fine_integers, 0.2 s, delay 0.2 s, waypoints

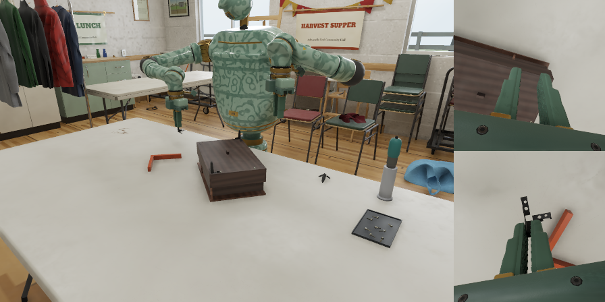R 415 -106 133, -1 -1 -100, 11 99 -1, 6. L 396 402 259, 0 0 -100, 53 85 0, 20. Base. Camera 1260 927 515, -70 -61 -36, -66 75 -1
41469,-10570,13278,-1791,-31299,88,602,39574,40192,25938,8694,30178,-26,2010,0,0,0

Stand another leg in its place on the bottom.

43788,-1040,15096,-5894,-30852,-5,0,39649,40622,25929,9038,30089,6,2010,1,-35,1
